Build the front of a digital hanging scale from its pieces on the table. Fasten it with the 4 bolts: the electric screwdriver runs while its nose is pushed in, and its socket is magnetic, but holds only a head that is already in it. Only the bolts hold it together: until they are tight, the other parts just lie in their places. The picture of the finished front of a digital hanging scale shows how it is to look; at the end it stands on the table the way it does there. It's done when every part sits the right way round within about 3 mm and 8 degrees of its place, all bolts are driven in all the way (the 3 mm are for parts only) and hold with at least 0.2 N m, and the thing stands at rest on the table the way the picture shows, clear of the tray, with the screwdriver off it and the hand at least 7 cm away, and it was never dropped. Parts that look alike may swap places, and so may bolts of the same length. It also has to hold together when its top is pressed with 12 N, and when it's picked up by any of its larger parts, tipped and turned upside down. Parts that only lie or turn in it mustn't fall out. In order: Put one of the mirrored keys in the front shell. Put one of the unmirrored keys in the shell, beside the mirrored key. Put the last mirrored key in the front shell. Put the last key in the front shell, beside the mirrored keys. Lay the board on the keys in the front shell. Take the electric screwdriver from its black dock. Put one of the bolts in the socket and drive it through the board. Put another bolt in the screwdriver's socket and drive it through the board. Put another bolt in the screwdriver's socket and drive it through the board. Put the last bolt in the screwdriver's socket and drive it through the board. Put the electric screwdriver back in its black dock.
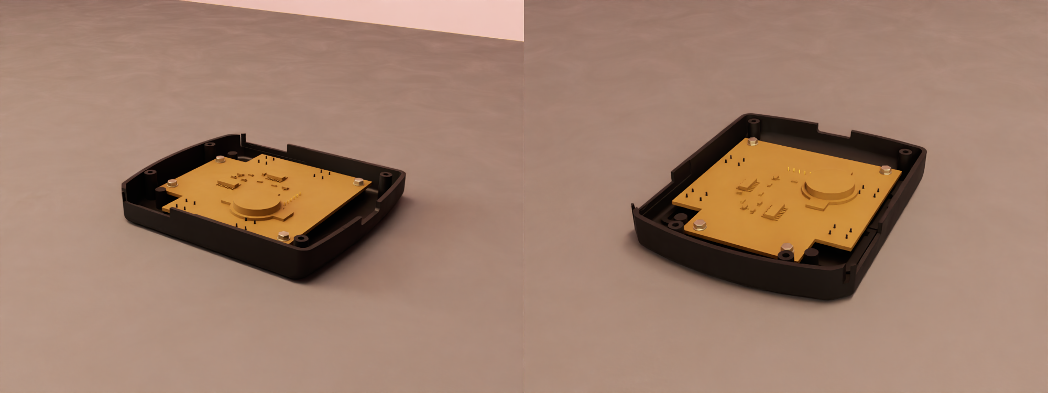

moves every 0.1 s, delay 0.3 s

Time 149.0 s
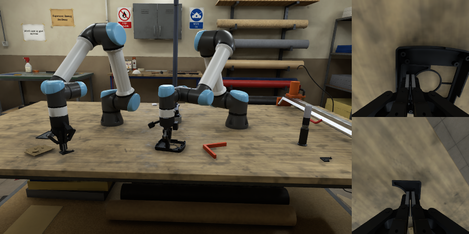C516 R372609503501600500434501425001 L491617530502600501517499599001

R529498517499475501500 L500496500
R537498521499468501500 L500490500
R539498523499466501500 L500482500
R538498524500466501500 L502479500500499500500
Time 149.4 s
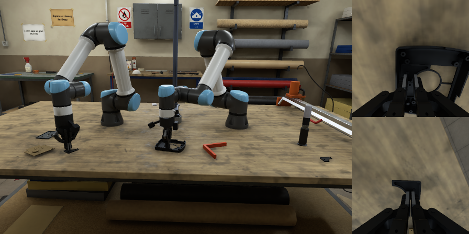C516 R377609506501600499448500414001 L491617530502600501517499599010

R537498524500465501500 L511485497500496501500
R537498523500465501500 L524495495500493500500
R539498522500465500500 L538499493500490500500
R539497522499466500500 L546498492501488500500
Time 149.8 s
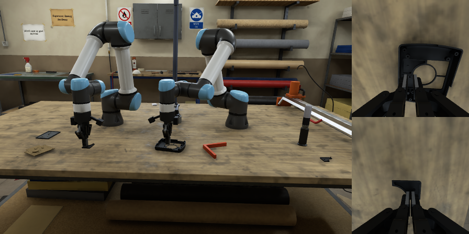C516 R394608517499600498498498400001 L491609529502600500516499599010

R540497522499466501500 L549498491501487500500
R540497523499465501500 L550499490500487500500
R539498524500465501500 L551499490500487500500
R538499523499466501500 L551498491500487499500
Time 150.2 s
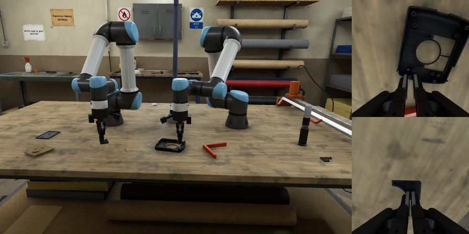C516 R411607527500600495550496413001 L509608527501600501500499600010

R540499523499466501500 L552497490500486499500
R541498523499465501500 L552497490500486499500
R540497523499465502500 L551498491500487499500
R540496523499466502500 L551499492500487499500
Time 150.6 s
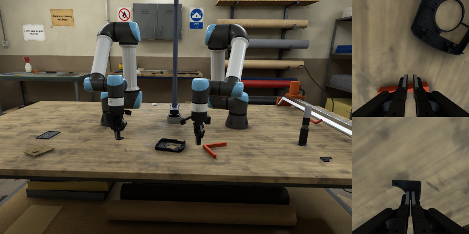C516 R428606538500600493587497451001 L531607523500600501480499598010

R540497524500466501500 L550498492500487499500
R540497524500465501500 L550498492500487499500
R539497522499466501500 L549498492500487499500
R538497522498466502500 L550499491500486499504
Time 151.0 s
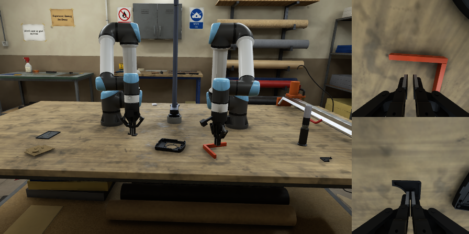C516 R446605549501600491600500502001 L554607519500600501460499592010

R538498523498466502500 L550498489500487499500
R539498523499466501500 L550499489500487499500
R540498523499466501500 L550499489500487499497
R539497522498467502500 L549499490500487499500
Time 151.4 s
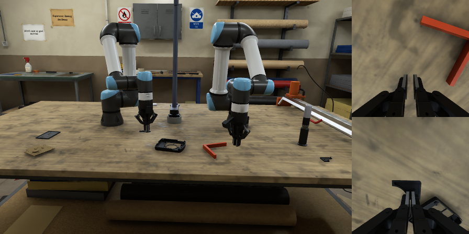C516 R463604560502599489585504553001 L576606516500600501442499581014

R535497519498470501500 L550498491500487499500
R529498516499474501500 L551498492500487499500
R522499512499481501500 L551498491499486499500
R515499507499488500500 L549498490499486499500
